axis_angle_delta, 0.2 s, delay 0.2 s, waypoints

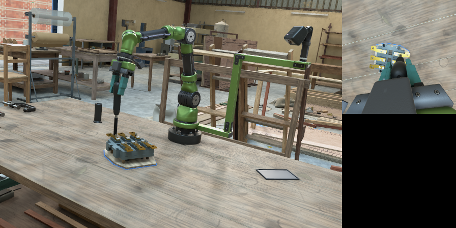R 427 -99 272, 25 -1 -97, -6 -100 -1, 35. Camera 1481 820 532, -83 -51 -23, -54 83 10

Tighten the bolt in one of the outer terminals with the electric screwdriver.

position: 0.1 0.3 0.1; gripper: 0.0
